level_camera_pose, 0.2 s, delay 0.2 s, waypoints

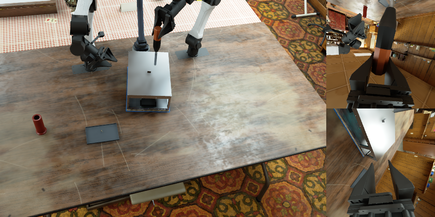R -138 1087 1135, 76 61 -22, 63 -78 1, 40. L 59 968 1207, -59 32 -74, 77 -3 -63, 34. Camera 2071, 7 78 63, 100 -9 0
R465772534576561478563422501040 L515742552441532426577497437034

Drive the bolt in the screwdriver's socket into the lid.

R462775530575564484560424475034 L515742552441531426578498437024
